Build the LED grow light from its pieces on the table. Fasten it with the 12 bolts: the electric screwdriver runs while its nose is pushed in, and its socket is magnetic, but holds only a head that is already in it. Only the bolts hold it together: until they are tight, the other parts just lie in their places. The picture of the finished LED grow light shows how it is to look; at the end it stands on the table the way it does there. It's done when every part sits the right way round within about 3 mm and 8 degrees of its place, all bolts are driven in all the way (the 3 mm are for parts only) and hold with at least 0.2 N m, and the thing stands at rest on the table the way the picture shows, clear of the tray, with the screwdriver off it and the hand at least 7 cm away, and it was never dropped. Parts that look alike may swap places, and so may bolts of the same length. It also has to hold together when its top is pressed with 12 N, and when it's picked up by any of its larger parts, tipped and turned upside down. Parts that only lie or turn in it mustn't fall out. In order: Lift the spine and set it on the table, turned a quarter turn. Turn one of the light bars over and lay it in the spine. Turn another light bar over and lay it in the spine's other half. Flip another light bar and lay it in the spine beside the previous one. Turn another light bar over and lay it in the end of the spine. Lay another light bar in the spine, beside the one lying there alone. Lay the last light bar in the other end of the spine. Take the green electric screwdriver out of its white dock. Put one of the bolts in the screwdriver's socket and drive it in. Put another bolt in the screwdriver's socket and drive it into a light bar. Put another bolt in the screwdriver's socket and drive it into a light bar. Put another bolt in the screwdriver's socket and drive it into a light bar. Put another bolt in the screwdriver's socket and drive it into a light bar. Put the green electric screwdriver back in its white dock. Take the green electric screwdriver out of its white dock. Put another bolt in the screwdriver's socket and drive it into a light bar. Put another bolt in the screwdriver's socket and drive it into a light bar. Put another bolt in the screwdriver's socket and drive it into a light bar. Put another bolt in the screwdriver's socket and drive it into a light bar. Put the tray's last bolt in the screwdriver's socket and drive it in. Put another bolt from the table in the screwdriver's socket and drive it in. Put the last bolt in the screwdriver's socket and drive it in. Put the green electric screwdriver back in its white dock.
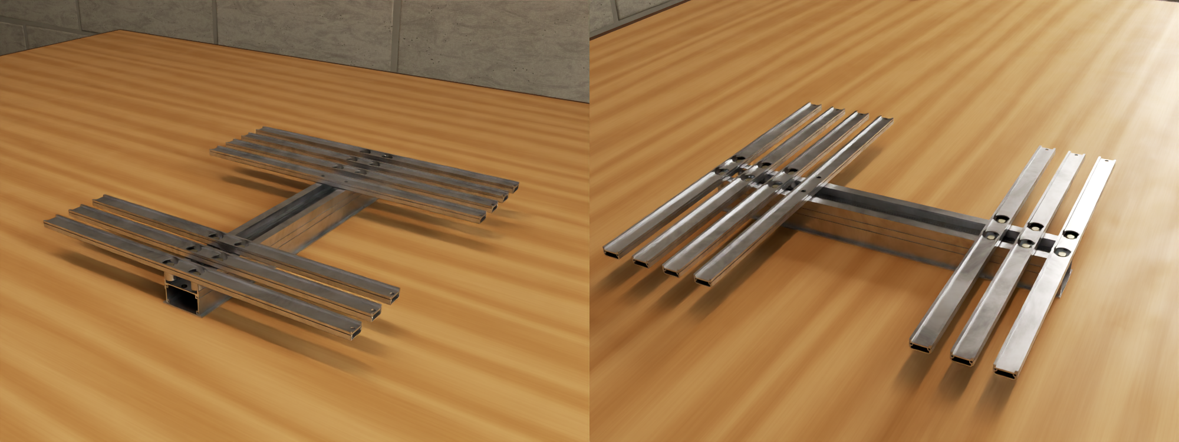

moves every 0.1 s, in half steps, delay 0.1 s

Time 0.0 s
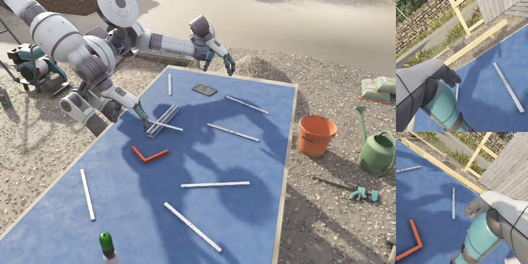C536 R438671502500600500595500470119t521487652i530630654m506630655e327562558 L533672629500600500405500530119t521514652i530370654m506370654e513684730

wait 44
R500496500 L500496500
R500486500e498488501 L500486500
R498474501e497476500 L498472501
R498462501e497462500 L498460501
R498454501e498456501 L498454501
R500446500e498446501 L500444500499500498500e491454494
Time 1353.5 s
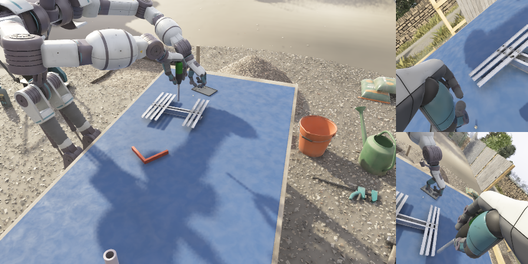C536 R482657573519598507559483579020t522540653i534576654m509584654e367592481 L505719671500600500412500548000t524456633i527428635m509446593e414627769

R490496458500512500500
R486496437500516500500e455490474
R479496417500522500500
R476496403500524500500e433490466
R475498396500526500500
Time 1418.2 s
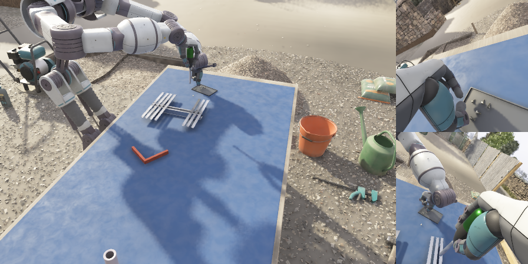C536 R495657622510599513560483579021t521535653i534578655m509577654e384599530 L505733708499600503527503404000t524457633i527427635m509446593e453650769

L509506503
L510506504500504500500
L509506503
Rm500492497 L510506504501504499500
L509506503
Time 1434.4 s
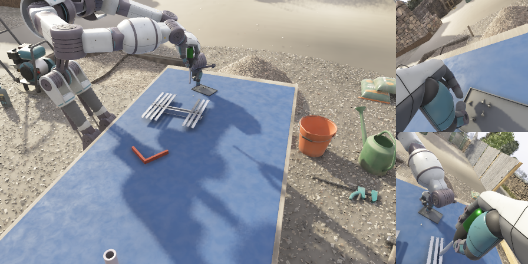C536 R495657622510599513560483579021t522535653i534577655m509577654e383599530 L504733708499600504521504402000t524456633i527427636m508446593e453649770

L498498496500520500500
L498498493500530500500e503484508
L497500489500542500500
L497500486500550500500
L497500486499556499500
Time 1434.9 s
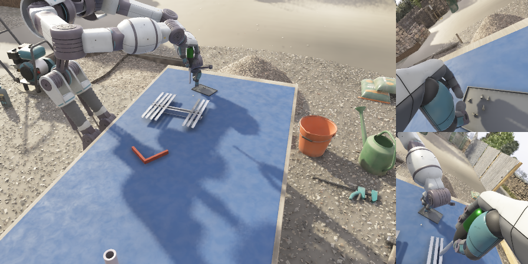C536 R495657622510599513560483579021t522535653i534577655m509577654e383599530 L504733706500600504492504400000t524456633i527427636m508446593e454646772

L498498487499556499500e499474527
L494500489499548499500
L495500490500540500500
L498498493500528500500
L498500496500518500500
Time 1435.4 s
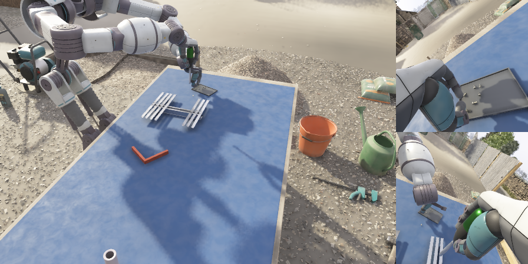C536 R495657622510599513560483579021t522535653i534577655m509577654e384599530 L503733703501600504456504410000t524456633i527427636m508446593e453641777

L499500499499508499500
Ri497480493
hold
hold
hold
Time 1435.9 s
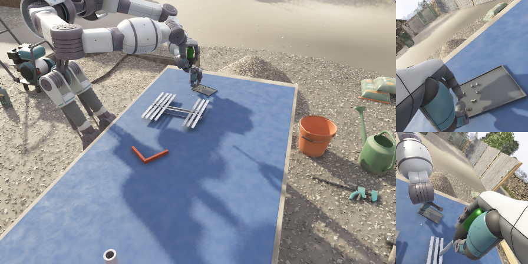C536 R495657622510599513560483579021t522535653i535577655m509577654e384599530 L503733703502600503451504413000t524456633i527427636m508446593e453641778

Rt504529490m500491497
hold
hold
Ri496481493
Rt505528491
hold
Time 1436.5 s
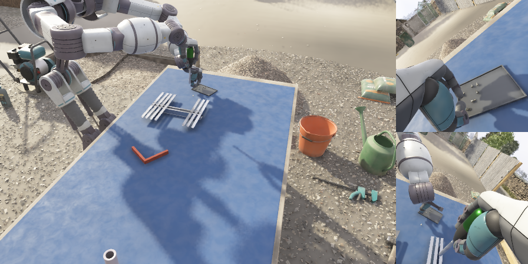C536 R495657622510599513560483579021t521535653i534577655m509577654e384599530 L503733703502600503451504413000t524456633i527427636m508446593e453641778

hold
Rt504528491m499492497
hold
hold
hold
hold
hold
hold
hold
hold
hold
hold
hold
hold
hold
hold
hold
hold
hold
Rm500491496
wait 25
L500500500
L503502500
L506504497500502500500
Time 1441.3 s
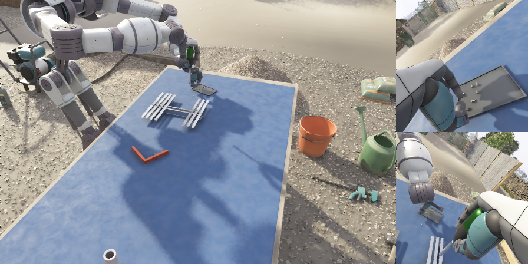C536 R495657622510599513560483579021t522535653i534577655m509577654e384599530 L504733703502600503451504413000t524456633i527427636m508446593e453641778

L507506496500504500500
L507506496500506500500
L508506497500506500500
L510506495
L510506495500504500500e504494493
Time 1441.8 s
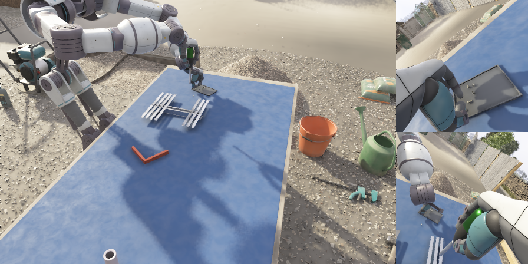C536 R495657622510599513560483579021t522535653i534577655m509577654e384599530 L506735702502600503448504415000t524456633i527427636m508446593e453642777

L510506495500506500500
L508506497500506500500
L507508496499504501500
L507508496500504500500
L506508497
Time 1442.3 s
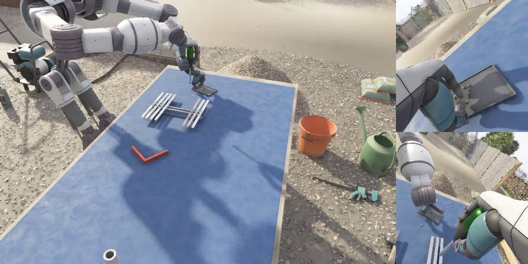C536 R495657622510599513560483579021t522535653i534577655m509577654e384599530 L508737700502600503444504417000t524456633i527427636m508446593e454641775

L501510499
L501508499
L501506499
L500504500
L499504501
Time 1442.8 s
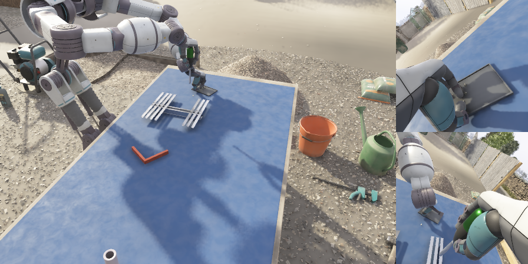C536 R495657622510599513560483579021t522535653i534577655m509577654e383599530 L508738700502600503444504417000t524456633i527427636m508446593e454642775

hold
L500504500
L500504500
Rt504528491
L500500500i500501500
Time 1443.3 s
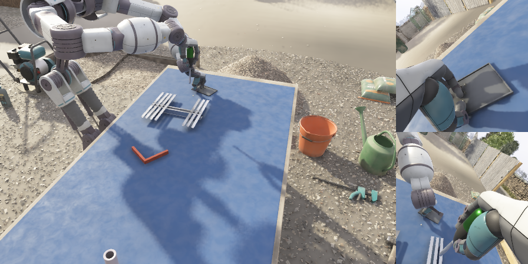C536 R495657622510599513560483579021t522535653i534577655m509577654e383599530 L508739700502600503444504417000t524456633i527427636m508446593e454643775

Lt500499500
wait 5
Lt500501500i499499500
hold
L499500501
L499502501
Lt500497500i500503500
Lt500495500i501505500
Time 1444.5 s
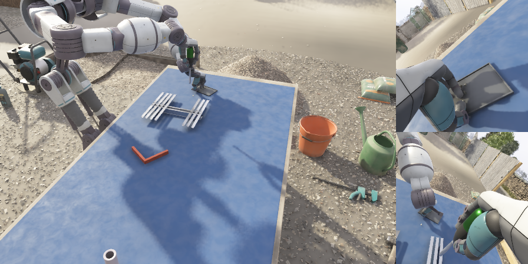C536 R495657622510599513560483579021t521535653i534577655m509577654e383599530 L508739700502600503444504417000t524455633i527428635m508446593e454643775

hold
Lt500496500i501505500
Lt500499500i500501500
Lt500499499i500501499m500500499
Lt500499499i500501499m500500496
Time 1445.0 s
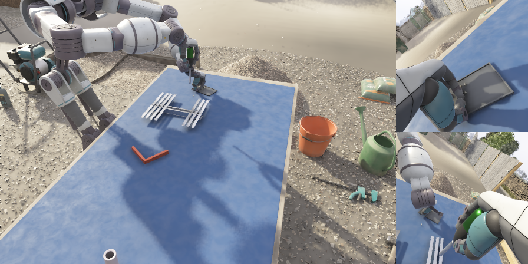C536 R495657622510599513560483579021t521535653i534577655m509577654e383599530 L508739700502600503444504417000t524451633i528433635m508446592e454643775

hold
Lm500500496
Lm500500497
hold
hold
hold
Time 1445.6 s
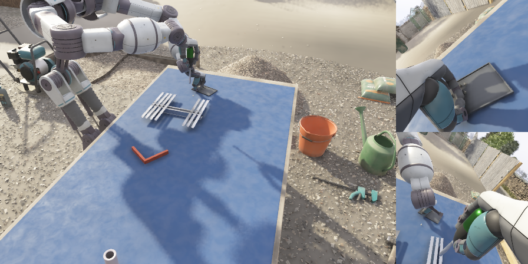C536 R495657622510599513560483579021t521535653i534577655m509577654e383599530 L508739700502600503444504417000t524450633i528434635m509446586e454643775

hold
Lt500499500i500502500
Lt500498499i500503499m500500499
Lm500500498
L499500499
L499498499
L499496499
